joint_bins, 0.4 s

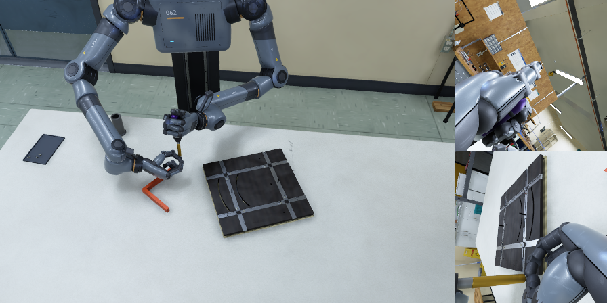R joints 32 47 -48 80 135 -62 24, 489 -62 91, -58 81 6, 65 51 -57, 0, tips 17 40 108, 24 50 109, 6 44 68, -13 41 60. L joints 11 23 -51 111 37 14 75, 480 -116 276, -5 -96 29, -97 -2 -23, 0, tips 69 -94 79, 25 -46 84, 6 -35 71, -13 -37 71. Torso joints 659. Base. Camera 1411 43 1087, -69 5 -73, 7 100 0

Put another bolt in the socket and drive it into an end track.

128 128 128 128 128 128 128 0 128 128 128 128 128 128 128 128 128 128 128 128 129 127 128 127 128 128 128 0 128 128 128 128 128 128 128 128 128 128 128 128 128 128 128 128
